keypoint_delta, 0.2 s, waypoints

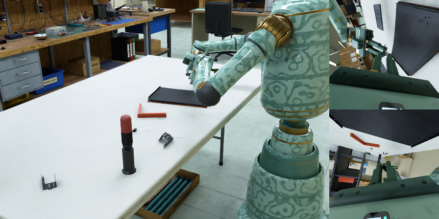R 119 515 1706, -30 45 -84, 90 42 -10, 14. L 136 494 1648, -12 46 88, -41 79 -46, 15. Base. Camera 648, -1 38 92, 100 2 0

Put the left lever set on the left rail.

R500500500512506499488494501 L500505511 B500500500
